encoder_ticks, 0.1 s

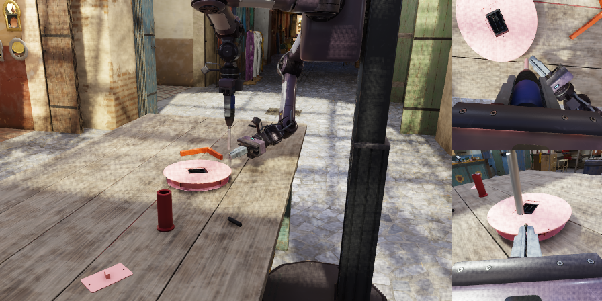R joints 32 27 -119 76 52 4 -128, 363 40 825, 59 78 -22, 80 -60 0, 2. L joints 93 24 -109 114 -72 -5 -1, 371 60 992, 0 0 -100, 1 -100 0, 37. Torso joints 857. Base. Camera 19 1380 1273, 25 -92 -30, -96 -27 1
2410,2360,689,2918,2643,2089,587,2,3104,2325,803,3342,1227,1989,2035,37,857,0,0,2048

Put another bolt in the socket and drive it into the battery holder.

2401,2351,694,2899,2655,2105,593,3,3105,2325,804,3342,1226,1990,2036,0,857,0,0,2048
